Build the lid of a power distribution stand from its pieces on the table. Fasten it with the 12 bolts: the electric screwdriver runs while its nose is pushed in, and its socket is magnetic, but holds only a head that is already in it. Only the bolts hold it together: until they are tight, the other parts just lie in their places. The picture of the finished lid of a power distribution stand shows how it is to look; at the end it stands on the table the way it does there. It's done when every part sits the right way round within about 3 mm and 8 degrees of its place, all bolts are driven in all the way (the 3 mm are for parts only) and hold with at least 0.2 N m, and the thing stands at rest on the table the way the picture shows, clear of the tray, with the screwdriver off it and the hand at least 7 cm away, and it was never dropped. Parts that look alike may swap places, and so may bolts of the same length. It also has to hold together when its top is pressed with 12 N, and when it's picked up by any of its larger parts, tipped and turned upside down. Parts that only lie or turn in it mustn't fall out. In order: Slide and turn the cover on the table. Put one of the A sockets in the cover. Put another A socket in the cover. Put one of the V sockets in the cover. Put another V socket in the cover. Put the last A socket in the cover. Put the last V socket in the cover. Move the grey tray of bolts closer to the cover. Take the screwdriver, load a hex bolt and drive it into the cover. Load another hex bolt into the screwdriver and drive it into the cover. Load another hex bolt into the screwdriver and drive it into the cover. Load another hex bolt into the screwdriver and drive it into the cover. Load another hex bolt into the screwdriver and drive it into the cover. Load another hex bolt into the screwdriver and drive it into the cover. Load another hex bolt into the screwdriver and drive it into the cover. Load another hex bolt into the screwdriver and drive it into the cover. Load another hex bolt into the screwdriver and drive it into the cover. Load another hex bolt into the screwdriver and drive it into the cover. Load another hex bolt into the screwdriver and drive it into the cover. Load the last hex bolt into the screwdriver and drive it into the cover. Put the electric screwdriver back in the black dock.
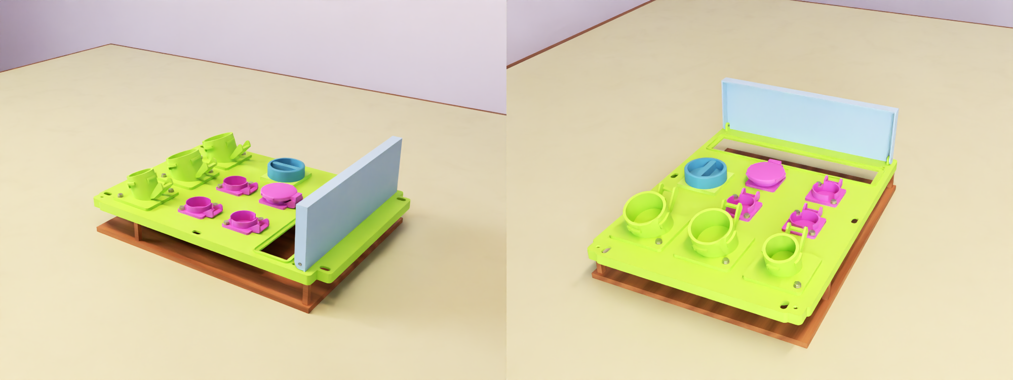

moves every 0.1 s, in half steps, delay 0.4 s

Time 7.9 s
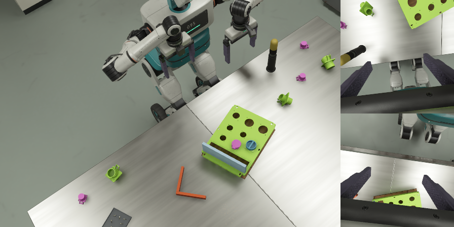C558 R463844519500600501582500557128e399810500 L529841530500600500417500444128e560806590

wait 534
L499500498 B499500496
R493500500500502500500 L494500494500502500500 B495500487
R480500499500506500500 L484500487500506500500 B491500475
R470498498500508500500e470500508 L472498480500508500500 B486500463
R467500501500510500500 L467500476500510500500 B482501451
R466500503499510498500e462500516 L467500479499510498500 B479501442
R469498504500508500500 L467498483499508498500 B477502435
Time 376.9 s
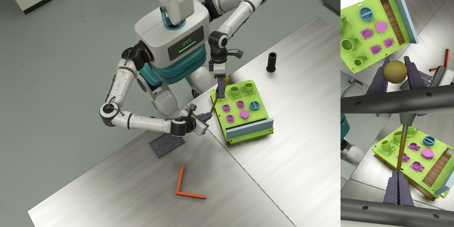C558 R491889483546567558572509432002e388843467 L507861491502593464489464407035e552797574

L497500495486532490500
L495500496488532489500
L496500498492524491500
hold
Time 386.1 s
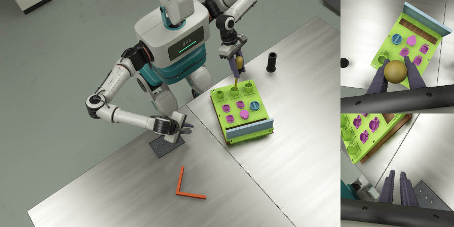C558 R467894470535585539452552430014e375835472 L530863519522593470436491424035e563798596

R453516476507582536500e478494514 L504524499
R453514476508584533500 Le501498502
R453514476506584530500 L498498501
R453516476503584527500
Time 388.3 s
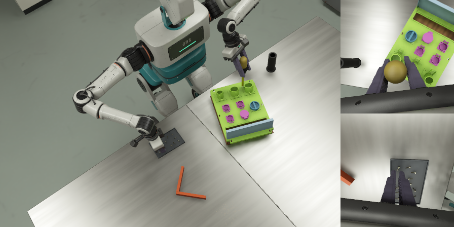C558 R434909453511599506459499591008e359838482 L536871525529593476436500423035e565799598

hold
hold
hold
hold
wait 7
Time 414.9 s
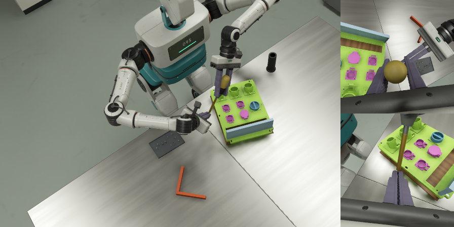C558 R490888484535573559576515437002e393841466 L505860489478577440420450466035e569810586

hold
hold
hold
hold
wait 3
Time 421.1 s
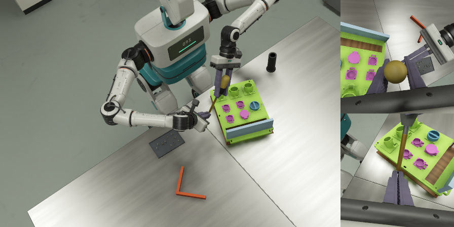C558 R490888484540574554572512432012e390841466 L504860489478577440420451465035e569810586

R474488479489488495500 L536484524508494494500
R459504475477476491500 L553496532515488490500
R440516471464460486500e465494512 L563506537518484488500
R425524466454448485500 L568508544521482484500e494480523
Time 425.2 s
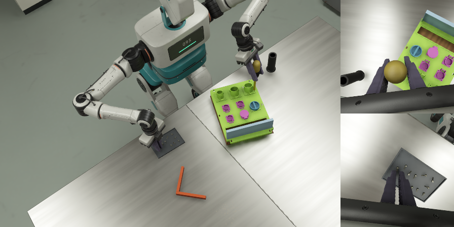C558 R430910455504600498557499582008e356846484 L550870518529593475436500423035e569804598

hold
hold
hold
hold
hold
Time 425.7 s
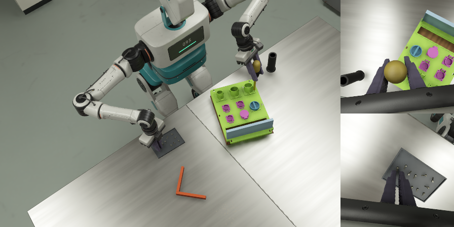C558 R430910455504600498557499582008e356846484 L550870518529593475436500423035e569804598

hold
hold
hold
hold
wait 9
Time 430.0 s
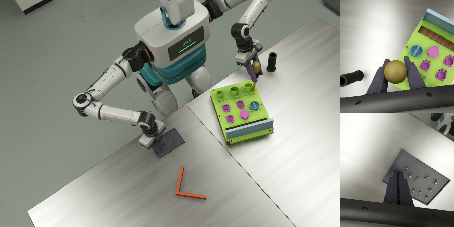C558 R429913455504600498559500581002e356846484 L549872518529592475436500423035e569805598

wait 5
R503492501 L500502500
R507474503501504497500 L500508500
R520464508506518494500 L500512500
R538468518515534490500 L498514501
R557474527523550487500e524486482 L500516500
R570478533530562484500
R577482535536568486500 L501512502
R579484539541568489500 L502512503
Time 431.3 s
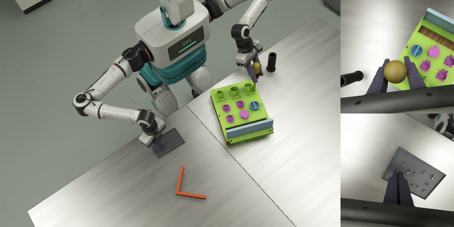C558 R431908456506600499564497577002e357846483 L549873518529592475436500423035e569805598

R582482539543568493500
R582482539544566494500e529496483 L499510503
R580484538547564498500 L497510502
R581482535549564501500 L496510501
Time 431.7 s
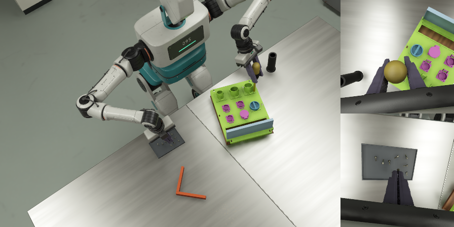C558 R446903463519597515589476539002e362844479 L549874518529592475436500423035e570805598

R582482537552562506500
R580482538555558507500 L499512498
R574484535553552508500
R564484532550544510500e528502488 L502510499
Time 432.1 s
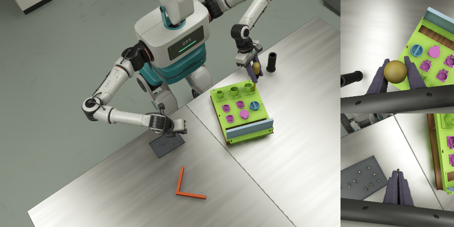C558 R464899471534588533594470482002e370843474 L549874518529592475436499423035e570805598

R550482524537532509500
R533480514518516505500
R517484508506506501500 L501510502
R507490503 L499510503
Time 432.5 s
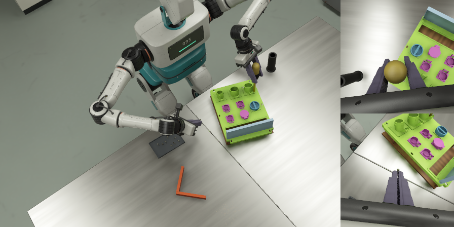C558 R481896479548574548576493436002e377845470 L549874518530592475436500423035e570805597

hold
hold
hold
hold
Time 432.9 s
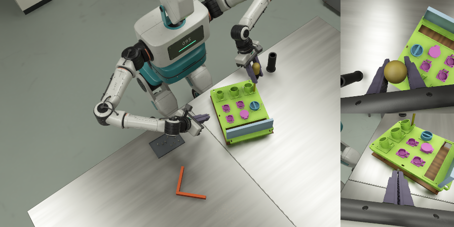C558 R489892483552567553565508425002e381844469 L549874518529592475436500423035e570805597

hold
hold
hold
hold
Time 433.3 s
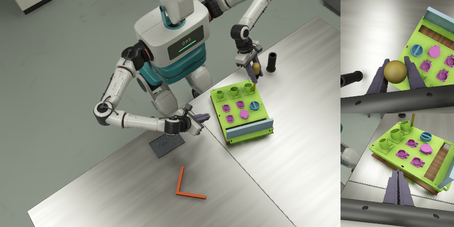C558 R489891483553567553565508425002e381844469 L549874518529592475436500423035e570805598

L500512500
hold
hold
hold
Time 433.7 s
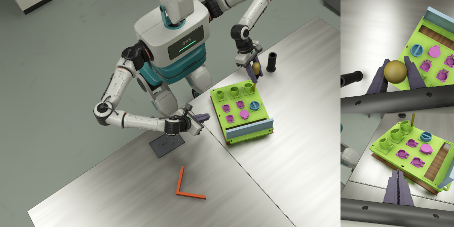C558 R489891483553567553566508425002e381844469 L549874518529592475436500423035e570805598

hold
hold
hold
hold
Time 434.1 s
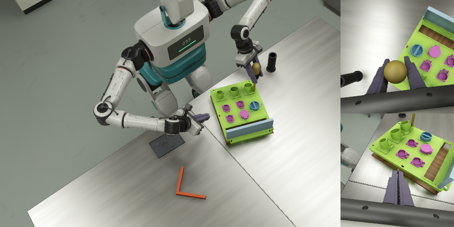C558 R489891483553567553566508425002e381844469 L549875518529592475436500423035e570805597

hold
hold
hold
hold
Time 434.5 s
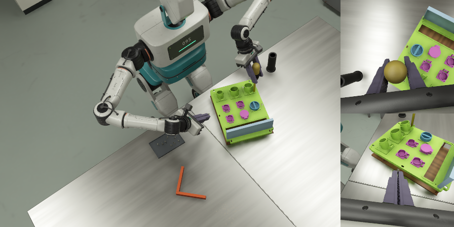C558 R489891483553567553566508425002e381844469 L549875518529592475436500423035e570805597

hold
hold
hold
hold
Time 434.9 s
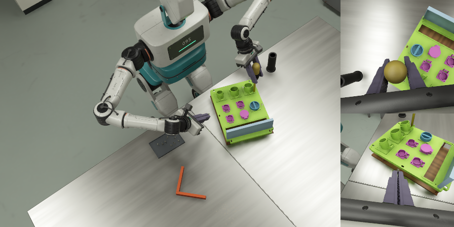C558 R489891483553567553566508425002e381844469 L549875518529592475436500423035e570805597

hold
hold
L499504503501498502500
L499498503501494502500
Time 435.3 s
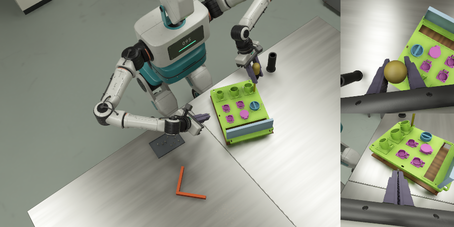C558 R489891483553567553566508425002e381844469 L549875518529592475436500423035e570805597

L499496503500494500500
L501496502500496500500
L501492502501496502500
L500488500
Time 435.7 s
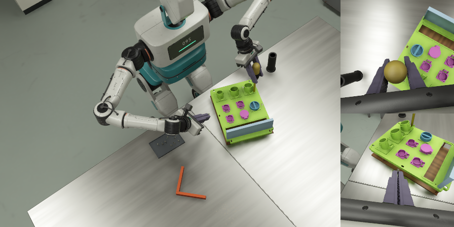C558 R489891483553567553566508425002e381844469 L550874518529592475437499422035e570805597

hold
L500496500
hold
hold
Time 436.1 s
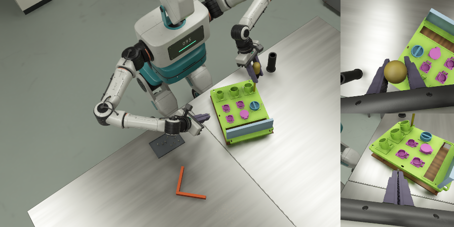C558 R489891483552567553566508425002e381844469 L550873518530593477440499420035e570805597

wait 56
L498492501
L498474501
L496458498
L490456492498504501500
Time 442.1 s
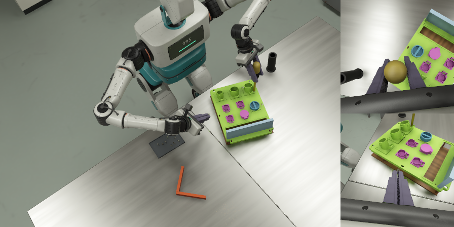C558 R489891483552567553566508425002e381844469 L550873518530593477440499420035e569804597

L478464486496508505500
L462476475491514511500
L448484465488520515500e502504499
L439486459487524516500
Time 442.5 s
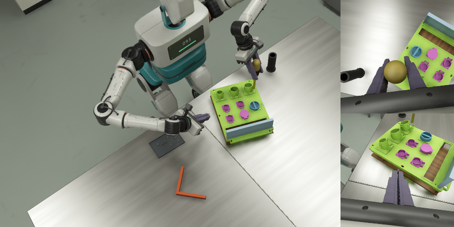C558 R489891483552567553566508425002e381844469 L549867518529593477439499421035e568803598

L432484456483524518500
L435484457482522517500
L436486458482522517500e505510489
L436488458481522515500
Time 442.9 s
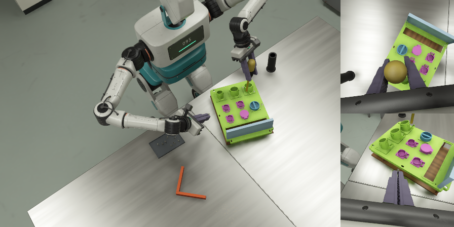C558 R489891483552567553566508425002e381844469 L540862512518593467430488429035e568803597

L436490461481522515500
L434490460478522514500
L436492461477522513500
L442494467481518511500e503512486
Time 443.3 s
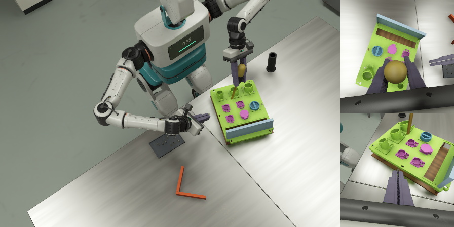C558 R489891483552567553566508425002e381844469 L527859503502590456423473442035e569805594

L453500473487514509500
L468512481492508506500
L481516486
L491510494
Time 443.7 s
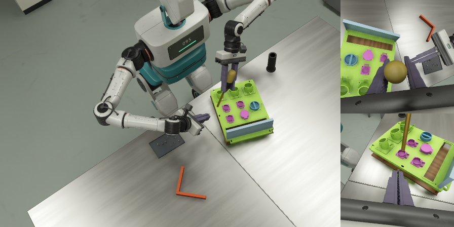C558 R489891483552567553566508425002e381844469 L511858493483580442418456463035e570809591

hold
R500498500
hold
hold
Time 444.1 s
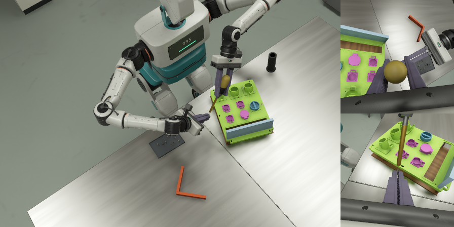C558 R489891483552567553566508425002e381844469 L505860489477576439418451470035e570811587

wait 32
R501498502
R502494503
R506490506497498499500
R506490506
R502494503
R501496502
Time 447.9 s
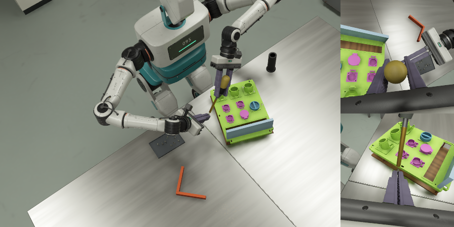C558 R489891483552567553565508425002e381844469 L505860489477576439418451470035e570811586

R501496502504494502500
R503496501511480505500
R503498501516470509500
R501498502517468511500 L500502500500502500500
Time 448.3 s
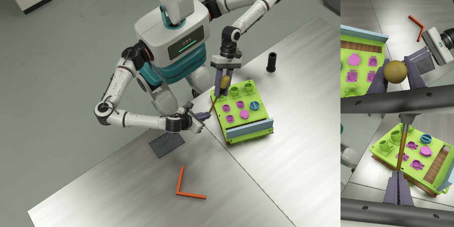C558 R490889484552567553566507425002e382843468 L505860489477576439418451470035e570811587

R499498503509482506500
R501498502497504499500
R498498501492514496500
hold
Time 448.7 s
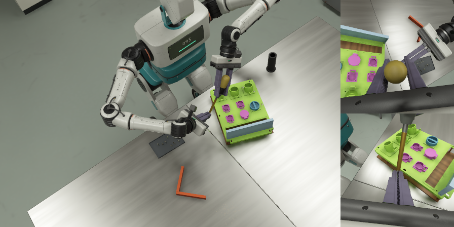C558 R490889484544566561573513433002e391844466 L505860489478576439418451470035e570810587

hold
hold
hold
hold
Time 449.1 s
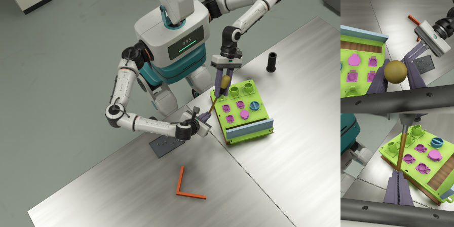C558 R490889484539565565577517438002e393844465 L505860489476576439418451471035e570811587

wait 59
R501500502500500500514
R501500502500500500512
hold
hold
hold
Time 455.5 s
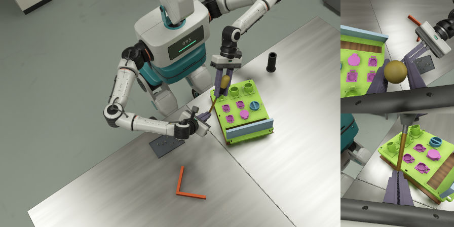C558 R490889484539565565576516437002e392844466 L505860489477576439418451470035e570811587

hold
R496498493 L502494503
R488490482498500501500 L509486511502498499500
R471492474491502508500 L516484521507492496500
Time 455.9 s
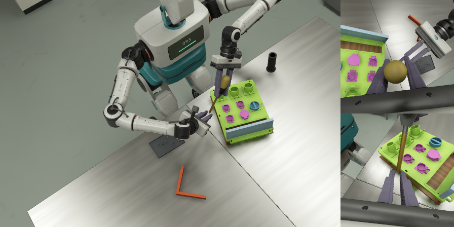C558 R490889485539565565576516437014e393844466 L505860489477576439418451470035e570811587

R447512475478506522500 L519492535516486492500
R424532476466510532500e457464514 L519502550523480487500
R405542470456514539500 L523508559525476483500e470452506
R395544465451518542500 L524512565525472481500
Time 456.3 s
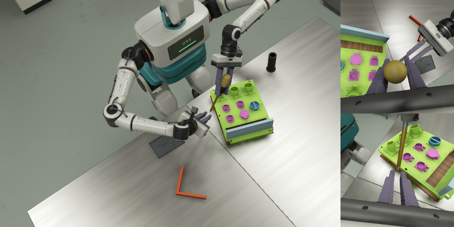C558 R488888482539566564576516437014e392844466 L506859491478577440418452469035e570811588

R392544464450518543500 L526512567524472479500
R396544464450518541500 L524514565523472477500
R407538466454516536500 L523514564523472477500
R429536473465512526495 L519516557519474478500
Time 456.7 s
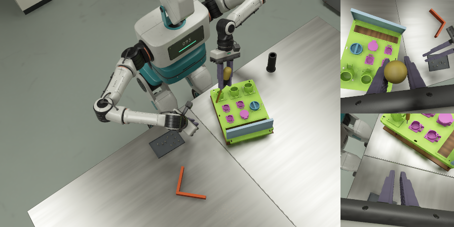C558 R473894477526586544567516428014e383837469 L510860500493586450420465452035e566803589

R463538484481506515500 L514520543513480484500
R487532494493502507500 L512526528509488489500
R497516499498500501504 L508532512504494495500e492498491
L504528502
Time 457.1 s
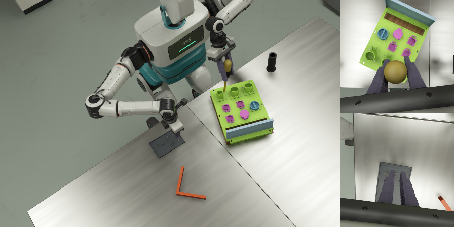C558 R451903469502600507553505415014e375834473 L516863515517593467428489431035e559794588

R501500502500500500500 L500512500
R501500502
hold
hold
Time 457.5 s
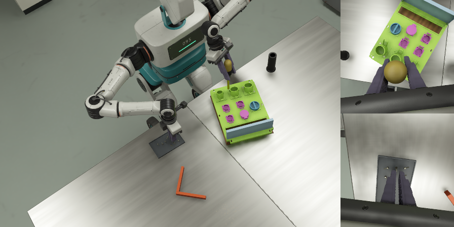C558 R446909467496600498550500413008e374836473 L519870521529592475436500423035e555792586

hold
hold
hold
hold
hold
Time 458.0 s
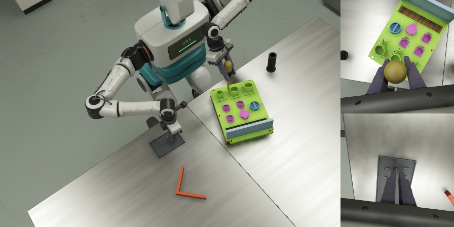C558 R446909467495600498550500414008e374836473 L519870521529592475436500423035e555792586

hold
hold
hold
hold
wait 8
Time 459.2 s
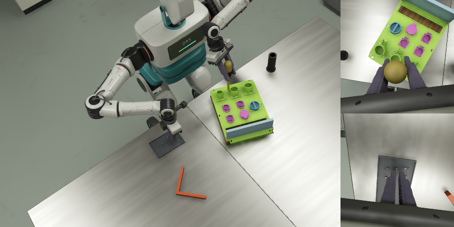C558 R446909467495600498550500414008e374836473 L519870521529592475436500423035e555792586

hold
hold
hold
hold
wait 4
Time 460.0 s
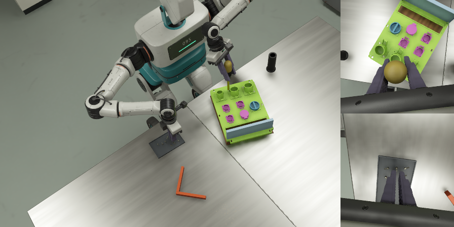C558 R446909467495600498550500414008e374836473 L519870521529592475436500423035e555792586

hold
hold
hold
hold
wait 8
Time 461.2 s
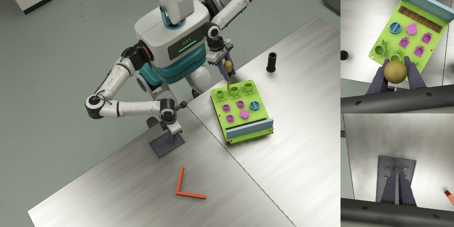C558 R446909467495600498550500414008e374836473 L519870521529592475436500423035e555792586

hold
hold
hold
hold
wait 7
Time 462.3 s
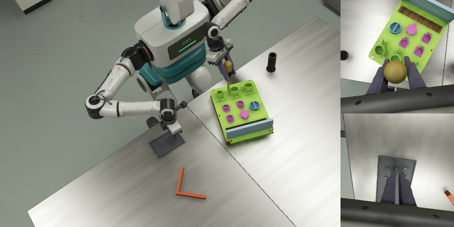C558 R446909467495600498550500414008e374836473 L519870521529592475436500423035e555792586

hold
hold
hold
hold
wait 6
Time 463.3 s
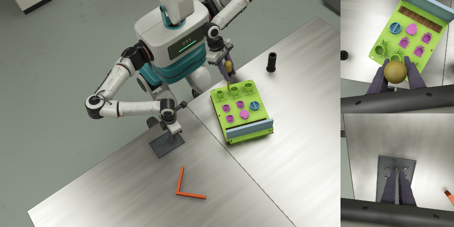C558 R446909467495600498550500414008e374836473 L519870521529592475436500423035e555792586

hold
hold
hold
hold
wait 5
